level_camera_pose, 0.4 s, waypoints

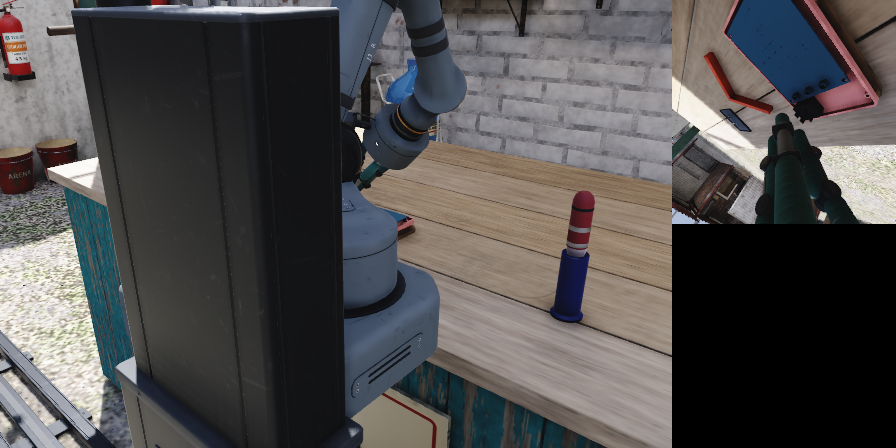R 18 362 1046, -48 72 50, 53 69 -49, 18. Base. Camera 1242, -1 38 92, 100 2 0
R505590512452572550553569451018 B500500500

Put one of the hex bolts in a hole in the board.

B500526500
